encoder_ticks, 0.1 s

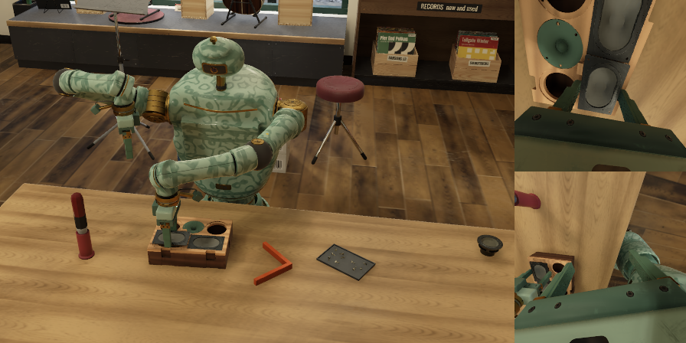R joints 153 61 -103 127 -99 123 88, 400 -253 243, 0 0 -100, -90 -43 0, 100. L joints 109 -8 -88 50 -126 112 115, 616 -57 77, -1 -1 -100, 100 8 -1, 68. Torso joints 156. Base. Camera 1924 413 1089, -85 -14 -50, -17 99 1
3790,2741,880,3488,920,3443,3051,100,3290,1960,1042,2612,612,3320,3361,68,156,0,0,2048

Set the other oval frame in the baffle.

3790,2742,880,3489,919,3443,3051,100,3288,1957,1042,2608,613,3320,3359,58,156,0,0,2048
